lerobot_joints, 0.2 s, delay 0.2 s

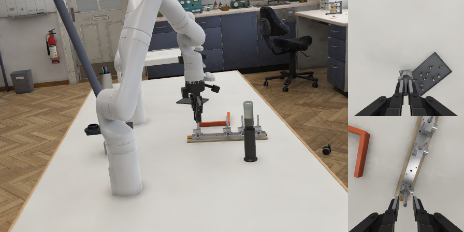R joints 52 33 -2 103 2 45 -47, 328 27 103, 0 -1 -100, 12 -99 1, 28. L joints -58 32 -14 104 11 45 25, 354 654 115, 1 1 -100, 23 -97 0, 8. Camera 217 -1520 623, 1 95 -31, 99 -4 -10
{"right_j1.pos": 51.9, "right_j2.pos": 33.3, "right_j3.pos": -1.6, "right_j4.pos": 102.5, "right_j5.pos": 1.5, "right_j6.pos": 44.8, "right_j7.pos": -47.0, "right_grip.pos": 33, "left_j1.pos": -57.9, "left_j2.pos": 31.7, "left_j3.pos": -14.3, "left_j4.pos": 104.5, "left_j5.pos": 10.6, "left_j6.pos": 44.6, "left_j7.pos": 25.0, "left_grip.pos": 9}

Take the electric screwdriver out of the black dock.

{"right_j1.pos": 47.5, "right_j2.pos": 29.5, "right_j3.pos": -3.7, "right_j4.pos": 97.8, "right_j5.pos": 2.2, "right_j6.pos": 53.3, "right_j7.pos": -38.4, "right_grip.pos": 33, "left_j1.pos": -43.9, "left_j2.pos": 26.8, "left_j3.pos": -11.8, "left_j4.pos": 113.0, "left_j5.pos": 8.7, "left_j6.pos": 40.5, "left_j7.pos": 5.2, "left_grip.pos": 0}
